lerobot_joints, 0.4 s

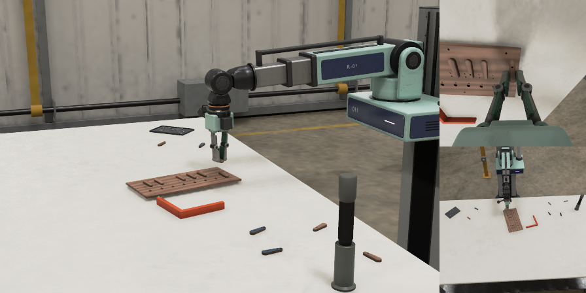R joints 1 86 58 82 0 -86 -108, 647 -8 61, 0 -1 -100, -96 -30 1, 14. Torso joints 600. Base. Camera 1272 1816 601, -31 -91 -26, -95 33 -1
{"j1.pos": 0.7, "j2.pos": 86.0, "j3.pos": 58.4, "j4.pos": 81.5, "j5.pos": -0.3, "j6.pos": -86.3, "j7.pos": -107.9, "grip.pos": 14, "t1.pos": 600.0, "forward.pos": 0.0, "left.pos": 0.0, "turn_left.pos": 0.0}

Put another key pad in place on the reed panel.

{"j1.pos": -4.8, "j2.pos": 85.0, "j3.pos": 78.4, "j4.pos": 101.1, "j5.pos": 0.2, "j6.pos": -85.0, "j7.pos": -96.3, "grip.pos": 0, "t1.pos": 600.0, "forward.pos": 0.0, "left.pos": -0.2, "turn_left.pos": 0.0}
